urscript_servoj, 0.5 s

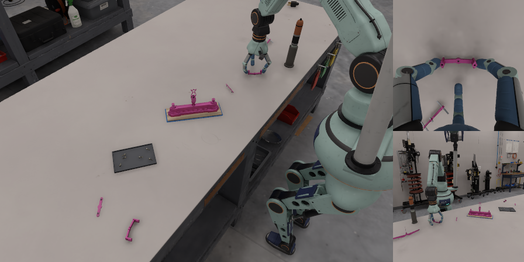R joints 23 42 97 7 33 -39, 457 -212 22, 0 0 -100, 98 18 0, 69, tips 0 -46 146, 38 24 147, -33 19 146. Torso joints 253. Base. Camera -49 891 836, 42 -54 -73, -79 -61 -1
servoj([0.4084, 0.7410, 1.6886, 0.1163, 0.5679, -0.6878])
rq_move(131)
set_thumb([0.000, -0.046, 0.146])
set_index([0.038, 0.024, 0.147])
set_middle([-0.033, 0.019, 0.146])
set_torso([0.253])
set_base([0.000, 0.000, 0.0000])

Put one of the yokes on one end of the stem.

servoj([0.4103, 0.7054, 1.6959, 0.1118, 0.5965, -0.6842])
rq_move(158)
set_thumb([0.000, -0.041, 0.146])
set_index([0.034, 0.017, 0.146])
set_middle([-0.033, 0.018, 0.146])
set_base([0.000, 0.000, 0.0002])
